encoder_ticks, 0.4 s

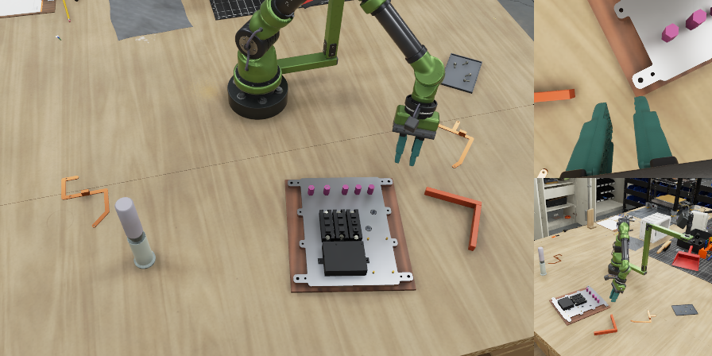R joints -45 30 1 100 -39 55 -104, 366 276 84, 27 -15 -95, -49 -87 0, 24. Camera 1047 -240 1033, -59 15 -79, 24 97 0
1536,2392,2054,3186,1601,2676,870,24

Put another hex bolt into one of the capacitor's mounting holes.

1441,2376,2145,3242,1441,2607,918,24
